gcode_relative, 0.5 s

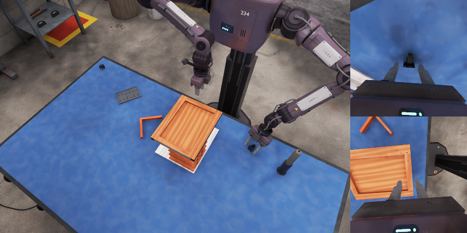R 358 -38 286, 0 0 -100, -100 -5 0, 35. L 365 297 26, 40 -16 -90, 35 94 0, 54. Base. Camera 1048 315 1186, -45 -34 -83, -55 83 -4

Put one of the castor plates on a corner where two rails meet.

T2 G91 G1 X0.3 Y-0.4 Z-0.9 A0.3 B-0.2 C0.0 S13.8
